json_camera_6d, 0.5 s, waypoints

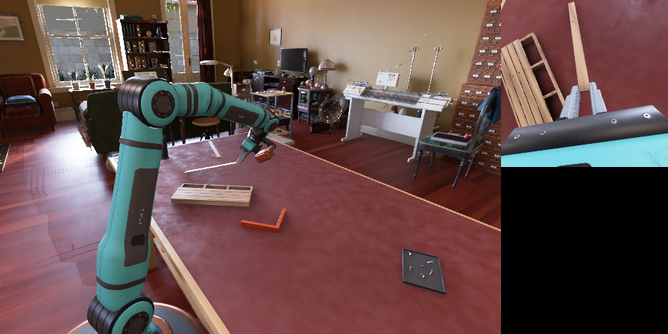R -44 -30 1301, -48 72 50, 36 -36 86, 20. Base. Camera 578, 0 -92 -38
{"arm": {"position": [-0.044, -0.030, 1.301], "rotation": [-0.798, -0.595, 0.090, 0.362, -0.356, 0.862], "gripper": 0.020}, "base": [0.000, 0.000, 0.000]}

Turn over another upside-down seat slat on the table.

{"arm": {"position": [-0.035, 0.045, 1.329], "rotation": [-0.935, -0.153, 0.320, 0.354, -0.361, 0.863], "gripper": 0.014}, "base": [0.000, 0.000, 0.000]}
